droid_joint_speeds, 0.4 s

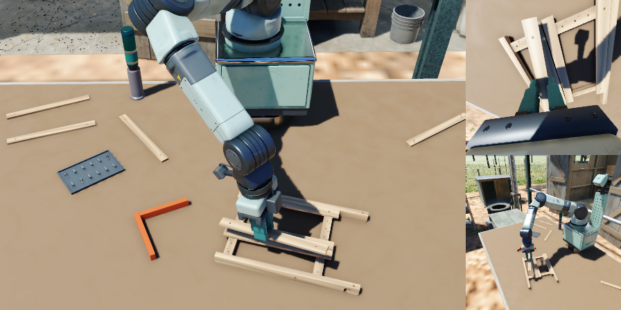R joints 38 71 55 94 -63 49 -24, 525 -23 84, 2 15 -99, -89 45 5, 20. Camera 1209 -90 915, -74 0 -67, 1 100 0

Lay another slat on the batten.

[-0.31, 0.07, -0.20, -0.15, -0.20, 0.12, -0.12, 0.88]
